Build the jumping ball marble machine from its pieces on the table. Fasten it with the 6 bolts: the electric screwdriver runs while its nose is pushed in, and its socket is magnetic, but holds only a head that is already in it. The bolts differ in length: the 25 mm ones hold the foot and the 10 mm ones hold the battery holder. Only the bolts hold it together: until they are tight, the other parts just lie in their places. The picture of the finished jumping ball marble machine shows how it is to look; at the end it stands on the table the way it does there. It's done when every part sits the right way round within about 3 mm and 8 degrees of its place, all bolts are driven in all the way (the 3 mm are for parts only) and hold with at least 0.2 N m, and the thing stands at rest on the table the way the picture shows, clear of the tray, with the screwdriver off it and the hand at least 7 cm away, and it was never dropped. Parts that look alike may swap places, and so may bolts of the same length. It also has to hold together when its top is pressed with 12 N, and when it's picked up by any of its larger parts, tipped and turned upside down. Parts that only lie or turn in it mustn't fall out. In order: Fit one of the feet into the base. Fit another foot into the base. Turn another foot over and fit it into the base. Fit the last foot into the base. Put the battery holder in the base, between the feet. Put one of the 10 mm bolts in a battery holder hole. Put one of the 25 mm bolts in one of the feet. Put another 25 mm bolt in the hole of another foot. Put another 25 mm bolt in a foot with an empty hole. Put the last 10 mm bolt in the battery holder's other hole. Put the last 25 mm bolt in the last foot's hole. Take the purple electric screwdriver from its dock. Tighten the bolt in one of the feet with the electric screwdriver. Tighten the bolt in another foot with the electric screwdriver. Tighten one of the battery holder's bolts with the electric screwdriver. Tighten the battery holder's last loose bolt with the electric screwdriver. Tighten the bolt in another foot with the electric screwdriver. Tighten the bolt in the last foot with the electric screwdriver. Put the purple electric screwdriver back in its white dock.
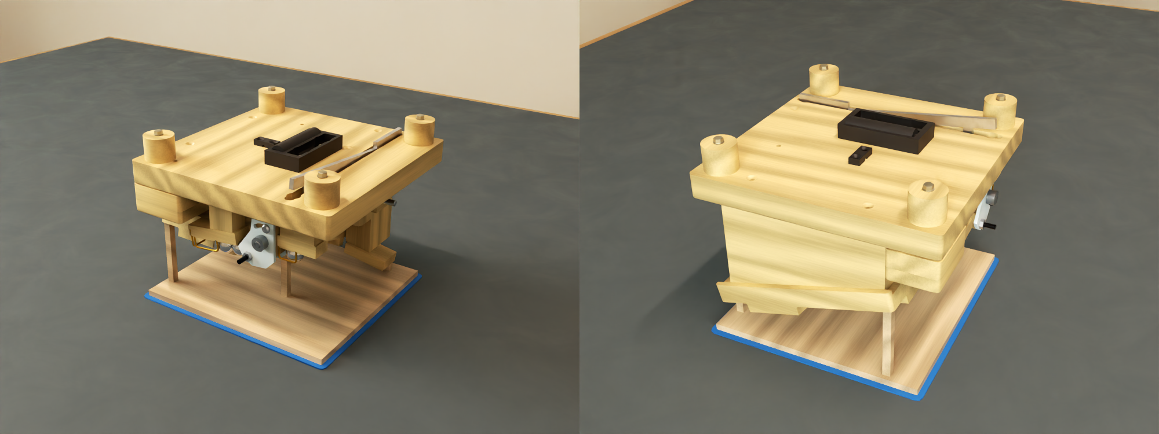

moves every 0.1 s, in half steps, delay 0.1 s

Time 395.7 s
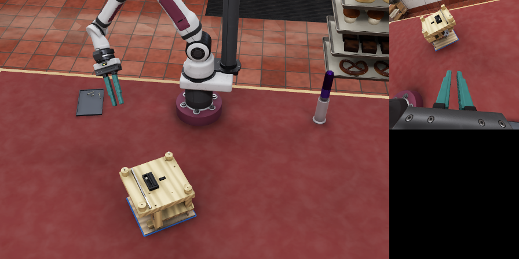C544 R433768554521575437405530504013

R429532593541530500500
R428536592541530503500
R431540589541528503500
R432542588540528501500
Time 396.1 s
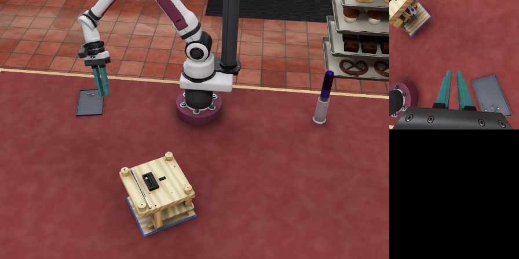C544 R418774574509590458409525534013

R434544587538528503500
R435544588538526503500
R436548586535526502500
R440556579532524502500
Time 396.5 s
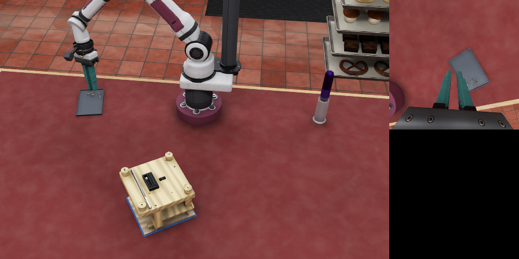C544 R403784592504598483419513557013

R452560562530520502500
R469560541525516503500
R482552525518512503500
R492538512
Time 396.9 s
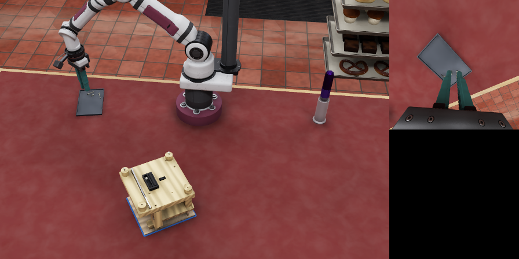C544 R393797605503600503429500570013

R497524503
R500510500
hold
hold
